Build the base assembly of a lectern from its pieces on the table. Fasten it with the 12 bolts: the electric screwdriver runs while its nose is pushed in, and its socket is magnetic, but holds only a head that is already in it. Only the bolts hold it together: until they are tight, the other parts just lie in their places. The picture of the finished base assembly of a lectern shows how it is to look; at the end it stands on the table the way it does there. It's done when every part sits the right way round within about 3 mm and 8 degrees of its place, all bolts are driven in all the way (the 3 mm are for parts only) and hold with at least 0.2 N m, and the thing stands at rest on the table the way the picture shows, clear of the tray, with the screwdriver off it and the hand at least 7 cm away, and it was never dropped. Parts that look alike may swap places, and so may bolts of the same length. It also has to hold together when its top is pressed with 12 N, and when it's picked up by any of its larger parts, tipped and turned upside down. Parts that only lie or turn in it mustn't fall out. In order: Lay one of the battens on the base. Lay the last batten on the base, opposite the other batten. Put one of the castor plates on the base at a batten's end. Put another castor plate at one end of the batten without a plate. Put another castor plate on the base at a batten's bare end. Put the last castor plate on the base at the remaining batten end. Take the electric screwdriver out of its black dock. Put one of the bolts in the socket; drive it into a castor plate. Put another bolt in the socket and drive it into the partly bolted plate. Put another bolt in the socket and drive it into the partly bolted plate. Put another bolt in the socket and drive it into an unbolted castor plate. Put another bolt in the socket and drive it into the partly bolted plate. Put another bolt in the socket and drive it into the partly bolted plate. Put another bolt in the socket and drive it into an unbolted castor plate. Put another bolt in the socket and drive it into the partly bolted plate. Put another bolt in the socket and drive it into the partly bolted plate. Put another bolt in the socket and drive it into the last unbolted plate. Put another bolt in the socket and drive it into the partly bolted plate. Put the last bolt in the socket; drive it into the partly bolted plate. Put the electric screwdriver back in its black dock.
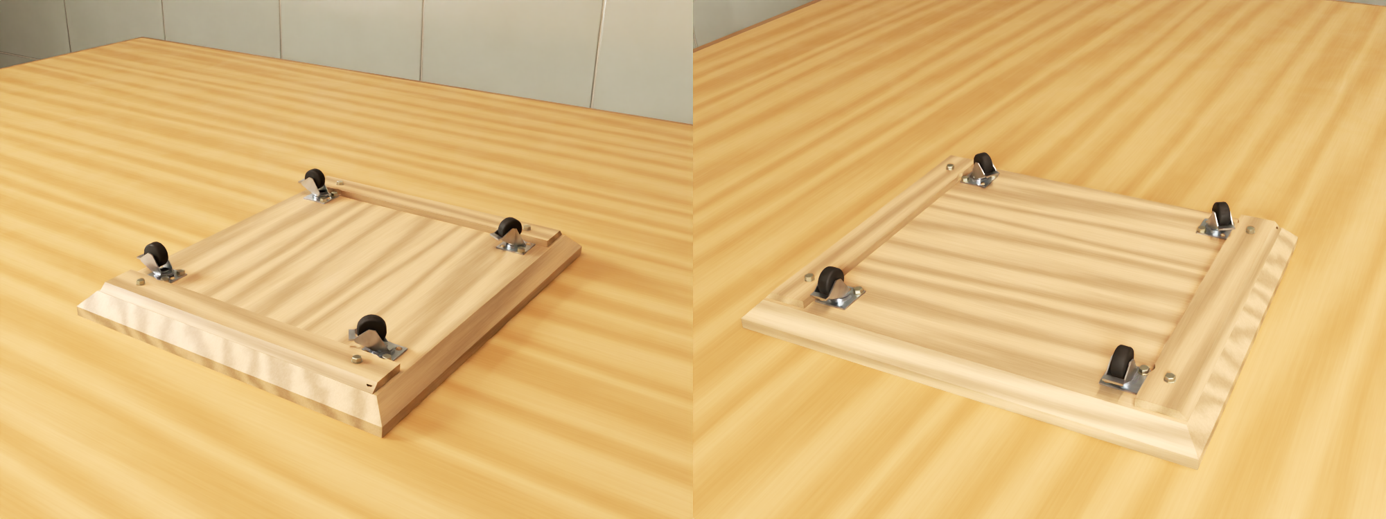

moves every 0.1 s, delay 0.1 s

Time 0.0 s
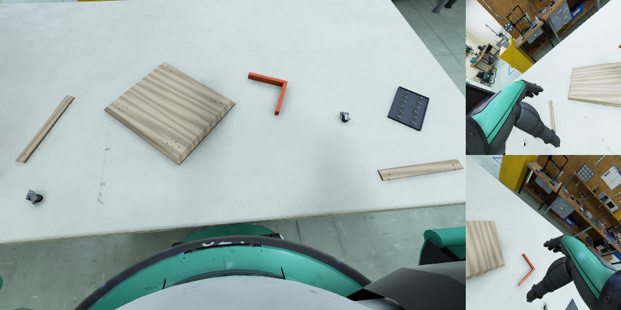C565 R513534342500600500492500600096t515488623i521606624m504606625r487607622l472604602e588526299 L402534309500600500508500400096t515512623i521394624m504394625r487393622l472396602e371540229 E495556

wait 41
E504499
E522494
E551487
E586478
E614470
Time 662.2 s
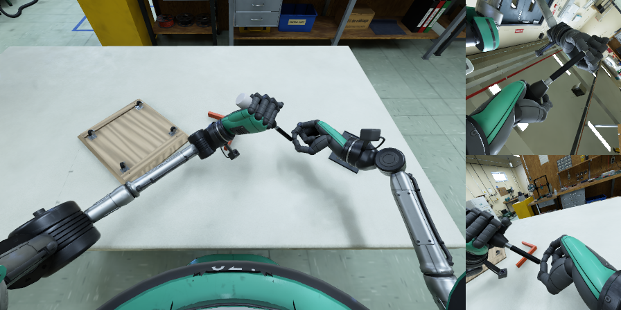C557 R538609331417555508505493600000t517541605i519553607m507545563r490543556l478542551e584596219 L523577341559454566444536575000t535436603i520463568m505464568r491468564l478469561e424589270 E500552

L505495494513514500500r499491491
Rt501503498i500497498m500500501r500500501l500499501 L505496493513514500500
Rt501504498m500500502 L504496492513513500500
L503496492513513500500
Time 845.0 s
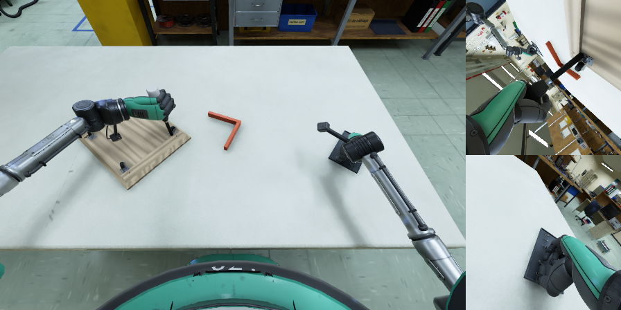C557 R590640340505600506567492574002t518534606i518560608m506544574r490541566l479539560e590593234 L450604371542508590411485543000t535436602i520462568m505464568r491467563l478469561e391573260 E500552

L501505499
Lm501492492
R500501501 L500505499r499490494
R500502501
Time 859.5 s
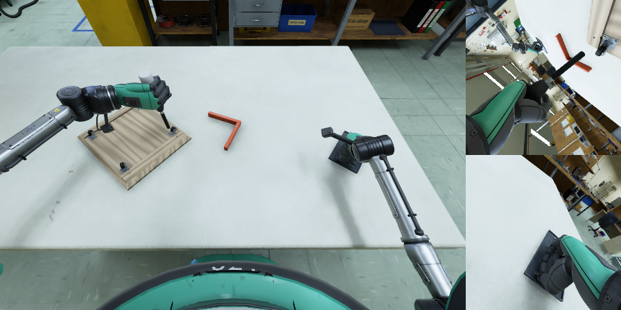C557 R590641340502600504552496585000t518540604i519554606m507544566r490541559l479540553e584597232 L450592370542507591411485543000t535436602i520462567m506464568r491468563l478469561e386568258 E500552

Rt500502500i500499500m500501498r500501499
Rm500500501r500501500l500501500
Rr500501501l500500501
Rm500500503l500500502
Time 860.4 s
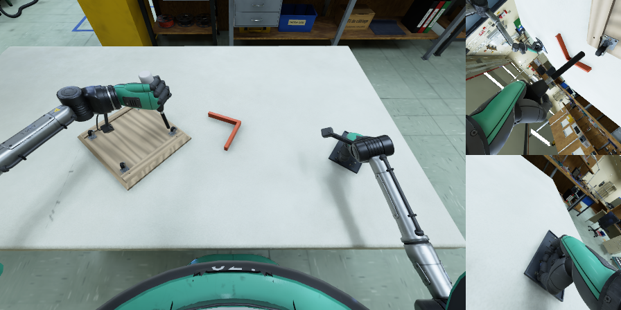C557 R590641340502600504552496585000t518540604i519554606m507544567r490542559l478541554e579599232 L450592370542507591411485543000t535436602i520462568m505464568r491468562l478469561e386568258 E500552

R500501499
R500498500t500501500 Lr499490495
R501494500i500498499 Lm500492493
R501491500i500497499
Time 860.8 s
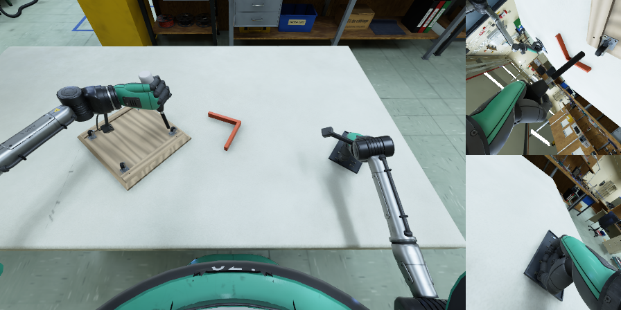C557 R589640340502600503552496585000t518541605i519554607m507544567r490542560l478541554e577599232 L450592370542507590411485543000t535436602i520462568m505464568r491468562l478469561e386568258 E500552

R500492500t500502500
Rt501503499i501497499m500500499r500500499 Lr498490494
Rt501504498i501496498l500500499
Rt501505498i501495498m500500498r499501498l500500498
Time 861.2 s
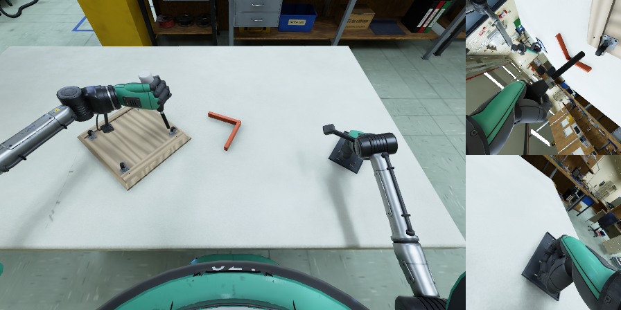C557 R589638340502600503552496585000t518541605i519553607m507545566r490542559l478541554e577599232 L450592370542507590411485543000t535436602i520462568m505464568r491467563l478469561e386568258 E500552

Rm500500498r499501498
Rm500500498r500501498l500501498
Rt500505497i501495497
Rm500501499r500500499
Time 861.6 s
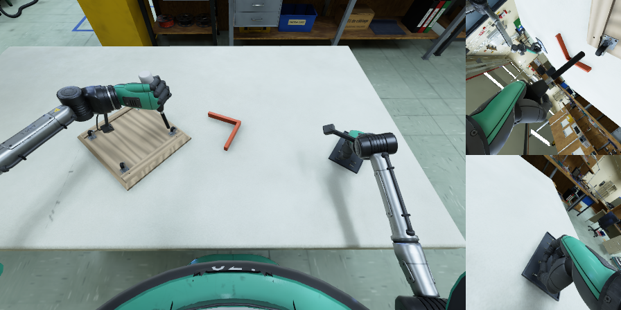C557 R590638340502600503552496585000t518541606i519553608m507545564r490543557l478542551e577599232 L450592370542507590411485543000t535436602i520462568m505464568r491467563l478469561e386568258 E500552

hold
Ll500492488
R500497499m500500499 L500493499
R500494499 L500484499
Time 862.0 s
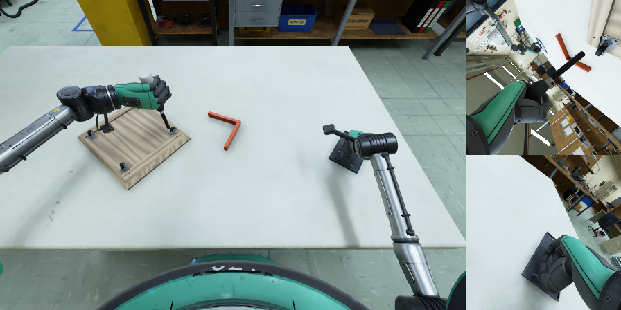C557 R589638340502600503552496585000t518541606i520553608m507545563r490543556l478542551e577599232 L450591370542507590411485543000t535436602i520462568m505464568r491467563l478469561e386567258 E500552

R500489500 L504475498499500499500
R499486500500500501500 L510470495499500497500
R494484499501498505500 L520476491500500493500
R487483497503495509500 L529487487500500489500r499491493
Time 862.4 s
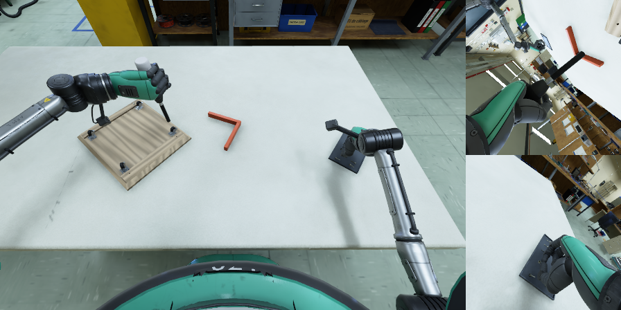C557 R588633340499600504551497586000t518541606i520553608m507545562r490543556l478542551e578599232 L455580368542505591410490542000t535436602i520462568m505464568r491467563l478469561e384565257 E500552

R481485494504493512500 L534494485499501487500
R477487493505492515500 L535494485499501487500
R475489494506492516500 L535495485499500487500
R476490494506492516500 L535496486500500487500
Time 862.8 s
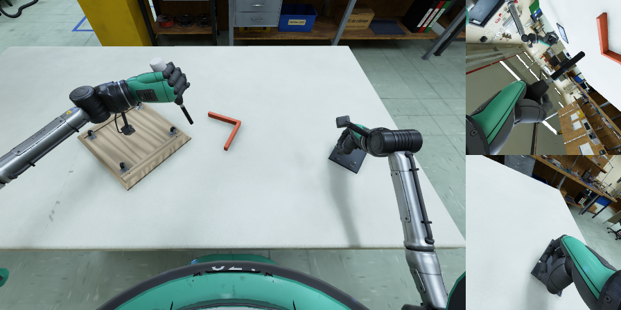C557 R578627338478597510541500591000t518541606i520553608m507545562r490543556l478542551e577599228 L470578362543498590410508543000t535436602i520462567m505464568r491467563l478469561e388573255 E500552

R475490494505491516500 L536497486500500487500
R474490493505491517500 L538496486499500486500m500492493
R474490494506491517500 L537495486499500487500
R474491494506491517500 L535493486499500487500i501492488
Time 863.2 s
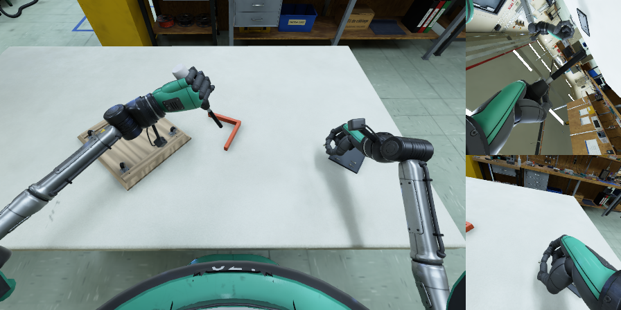C557 R566622335454588513529501596000t518541606i520553607m507545562r490543556l478542551e576599223 L486576356542490590414526543000t535436602i520462567m506464568r491467563l478469561e399585253 E500552

R475491495506492516500 L535493485499500487500
R474492496505492516500t501505497 L537495484500501487500
R474492496506491517500 L537495484500501487500
R474491495506491517500 L535495485499500487500
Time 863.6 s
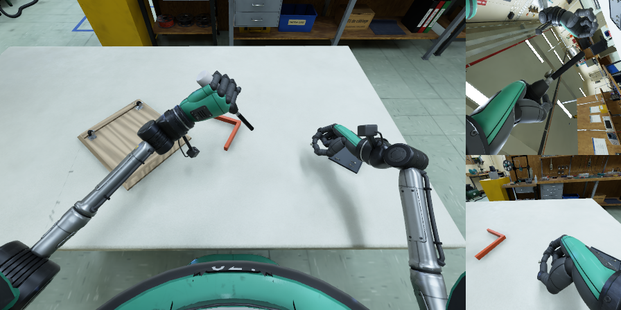C557 R553618333433573512516498599000t518541606i520553607m507545562r490543556l478542551e574600221 L501573349539482590421543543000t535436602i520462567m506464568r491467563l478469561e414595248 E500552

R474490495505492516500 L531497488499500489500
R475489496505492514500 L526501491499500492500
R479490497504494510500 L518505495
R485491497502497506500 L511507497
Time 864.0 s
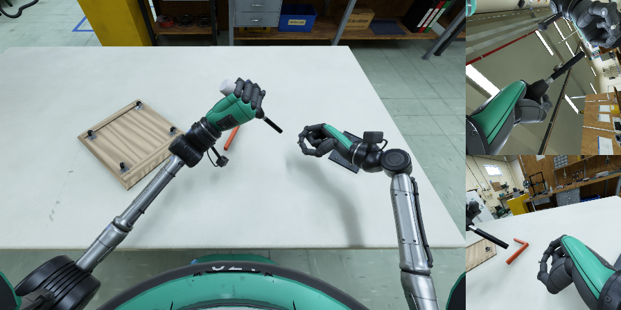C557 R542613332418557509506493600000t518541606i520553607m507545562r490543556l478542551e571601221 L512574345536478590426553542000t535436602i520462567m506464568r491467563l478469561e427600245 E500552

R489491498 L508508499500501500500
R492492499 L508507499
R494494500 L507505500
R496495500e505499500 L504505500r499491492
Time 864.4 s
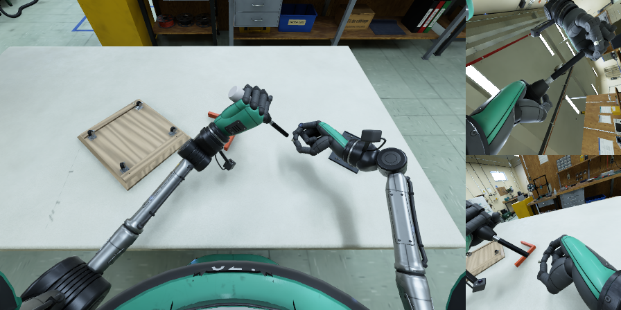C557 R539610331417555509506493600000t518541606i520553607m507545562r490543556l478542551e570601220 L516577345537477590427553543000t535436602i520462567m506464568r491467563l478469561e430601245 E500552

R497497499 L502502500
R499499499
L500499500499500500500l501491488
Li500492488r499490494
hold
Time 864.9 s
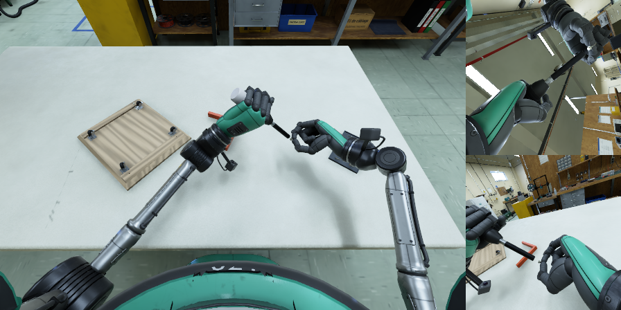C557 R538609331417555509506493600000t518541606i520553607m507545562r490543556l478542551e571601220 L516578345537478590427553543000t535436602i520462567m506464568r491468562l479469561e430601245 E500552

hold
Lr499490495
hold
hold
hold
Lr498490494
Ll500492489
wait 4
Lm500491493
L500500500499499500500
L500503500495496500500
L500505501492492500500
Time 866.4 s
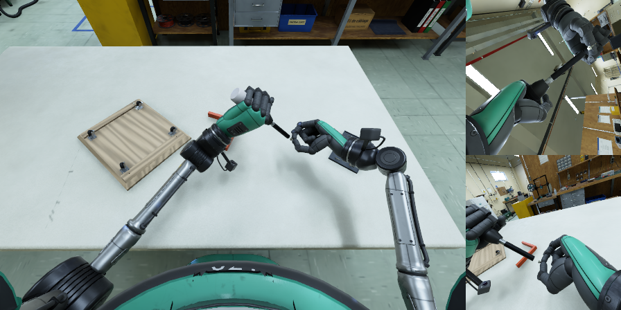C557 R538609331417555509506493600000t518541606i520553607m507545562r490543556l478542551e571601220 L516578345536479591426553542000t535436602i520462567m506464568r491467563l478469561e431601243 E500552

L499506501490490500500
L499506500490491501500
L501504499494494500500r499491493
R500499500 L502503499
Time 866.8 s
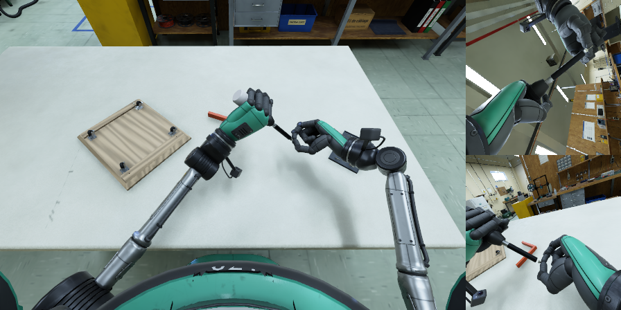C557 R538609331417555509506493600000t518541606i520553607m507545562r490543556l478542551e571601220 L515581346524491597422557525000t535436602i520462567m506464568r491467563l478469561e435603237 E500552

L502502501
L502501501500501500500
L504499500505506501500
L505496499510510501500
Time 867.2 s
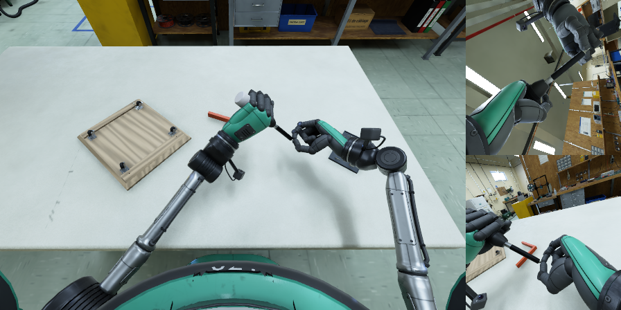C557 R538609331417555509506493600000t518541606i520553607m507545562r490543556l478542551e571601220 L516582346525490596422558526000t535436602i520462567m506464568r491467563l478469561e435603239 E500552

L505495498512512500500m499492493
L505494498513513500500
Ri500496497 L505494497513514500500
L505494496513513500500
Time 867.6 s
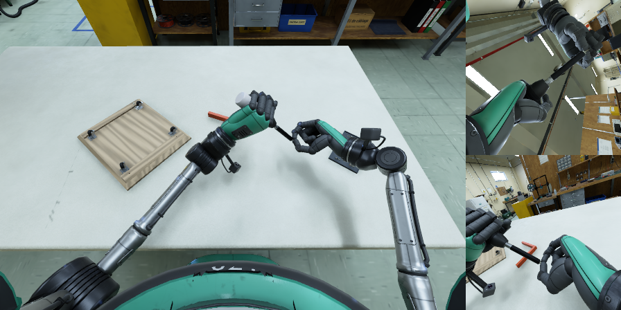C557 R538609331417555509506493600000t518541606i520553607m507545562r490543556l478542551e571601220 L519579345542473587429550549000t535436602i520462567m505464568r491467563l478469561e432600249 E500552

L505494496513513500500r499491492
L506495496513513500500
Ri501496498 L505496496512513500500
L505495495512514500500i501492488
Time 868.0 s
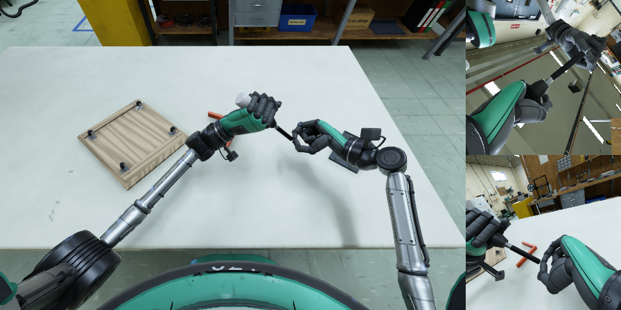C557 R538609331417555509506493600000t518541606i519553607m507545562r490543556l478542551e571601220 L522577342557457570441538571000t535436602i520462567m505464568r491468563l478469561e433597259 E500552

Rt501506497 L505494494513514500500
L504495493513513500500
L504496492512513501500r499490494
L504496493512513501500
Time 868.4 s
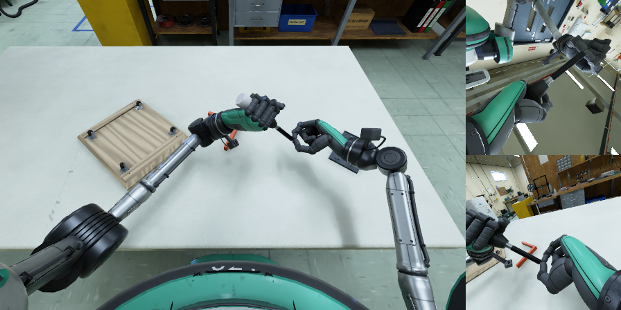C557 R538609331417555509506493600000t518541606i519553607m507545562r490543556l478542551e571601220 L524575339568445548457522587000t535436602i520462567m505464568r491468562l478469561e435592269 E500552

L503496493512514500500
L502497493511514500500m500492493
L502497493512513500500r499490495
L502497493510512501500l500492488
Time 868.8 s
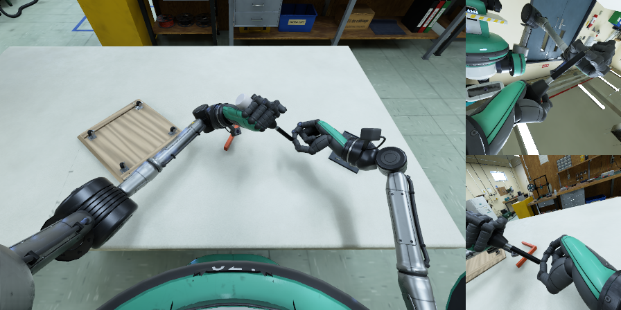C557 R538609331417555509506493600000t518541606i519553607m507545562r490543556l478542551e571601220 L525574335575438522475504597000t535436602i520462567m505464568r491468562l478469561e441585279 E500552

L501498498501503501500
Rt501505497 L500499504491493500500
Rm500500501 L498501506486488500500
L497501507485487500500r498490494
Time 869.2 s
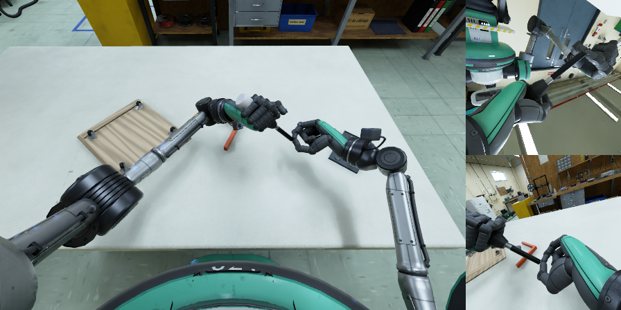C557 R538609331417555509506493600000t518541606i519553607m507545562r490543556l478542551e571601220 L525573335575438522474504597000t535436602i520462567m505464568r491467563l478469561e439587277 E500552

Rt501506496 L497502507485487500500
L497502506485486500500
L496503506485486500500i500492488m500491493
Rm500500499 L495503506485486500500
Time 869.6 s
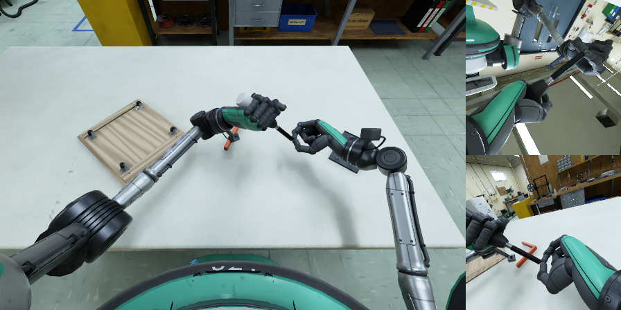C557 R538609331417555509506493600000t518541606i519553607m507545563r490543556l478542551e571601220 L524575339568445548456522587000t535436602i520462567m505464568r491467563l478469561e434593267 E500552

L495504506485486500500
L495504505485486500500
L495504505485487500500
L495504504485487500500
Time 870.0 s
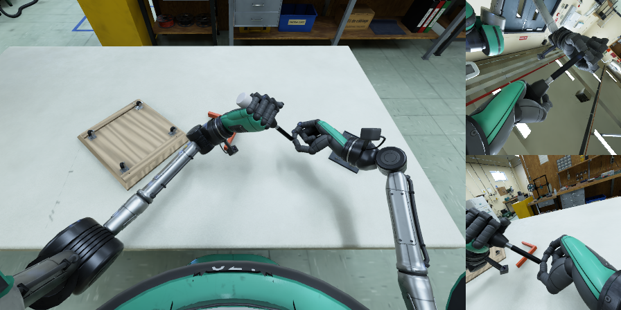C557 R538609331417555509505493600000t518541605i519553607m507545562r490543556l478542551e571601220 L522577342557457571441538571000t535436602i520462567m505464568r490467563l478469561e432598256 E500552

L494504504485486500500
L493505504485486500500r499491493
L493505503486486500500
L493505502486486500500
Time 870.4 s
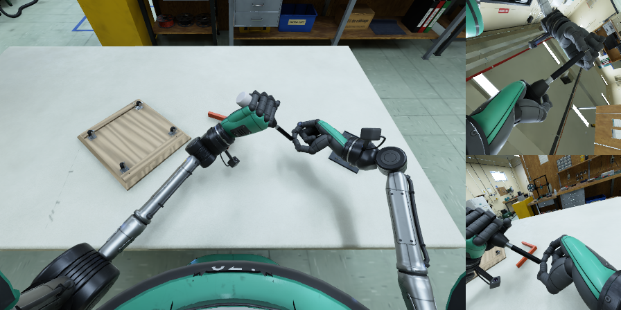C557 R538609331417555509505493600000t518541605i519553608m507545562r490543556l478542551e571601220 L519580345541473587429550549000t535436602i520462567m505464568r491467563l478469561e433601246 E500552

L493505501486486500500
Rt500505497 L494505501487487500500
Ri501495497 L496503500491492500500
Rt501506497
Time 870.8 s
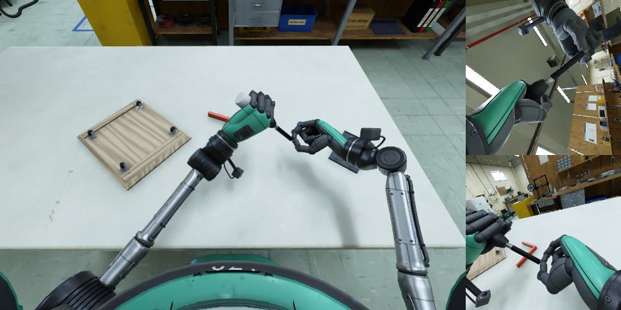C557 R538609331417555509505493600000t518541605i519554608m507545562r490543556l478542551e571601220 L516583346524491597422558525000t535436602i520462567m505464567r491467563l478469561e437603237 E500552

Lr499491492
Li501492488
Ri500494497
L500499500500501501500
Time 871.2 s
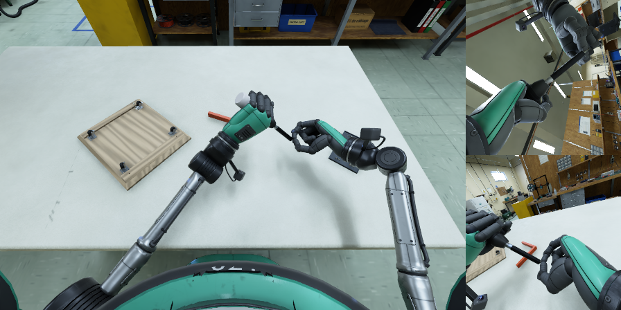C557 R538609331417555509506493600000t518541605i520554608m507545562r490543556l478542551e571601220 L516583346523492597422558523000t535436602i520462567m506464567r491467563l478469561e437603236 E500552

Rt500504497i500495497
Rt500504498i501496497 Ll501492488
Rt500503498m500500501
Ri501497498m500499502l501499501
Rt500502499r500500501
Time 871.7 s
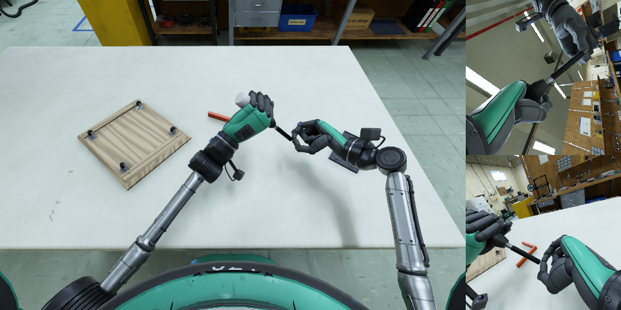C557 R538609331417555509506493600000t518541605i519554608m507545563r490543556l478542551e571601220 L516583346523492597422558524000t535436602i520462567m506464567r491467563l478469561e436603237 E500552

Rm500499502r500499502l501499502
Ri500498498m500500502 Li500492488
Rm500500502r500499502
Rm500500502l500500501
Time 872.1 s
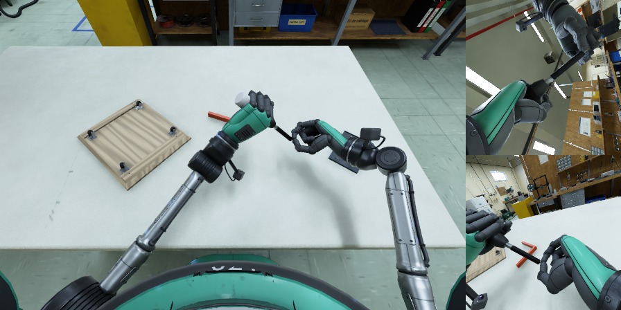C557 R538609331417555509506493600000t518541605i519554608m507544565r490542558l479541553e571601220 L516583346523492597422558524000t535436602i520462567m506464567r491467563l478469561e436603237 E500552

L500499499
Rr500500501l500500501 L499498499
Rm500500501 L498497499
L497496499
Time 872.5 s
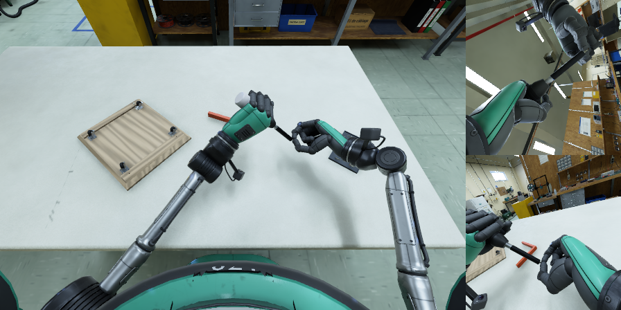C557 R538609331417555509505493600000t518541606i519554608m507544567r490541560l478541554e571601220 L516582346523491597422558524000t535436602i520462567m506464567r491467563l478469561e436603237 E500552

L497493499503504501500
Rt500502499 L498491499507508500500
Ri500498499 L499491499509510500500l500492488
Rt500501500i500499500 L499491499509510500500
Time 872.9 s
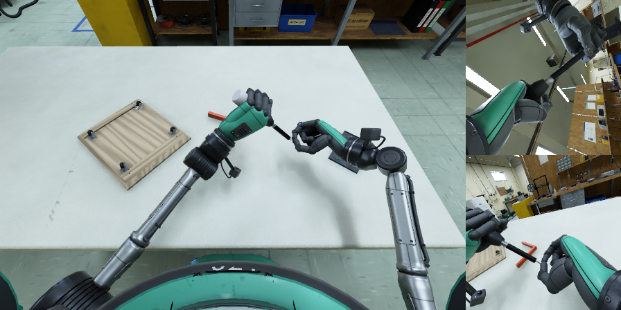C557 R538609331417555509506493600000t518541605i519553607m507544567r490542560l478541554e571601220 L515579345530484594424555534000t535436602i520462567m506464567r491467563l478469561e431602242 E500552

L500500500499500500500
hold
hold
hold
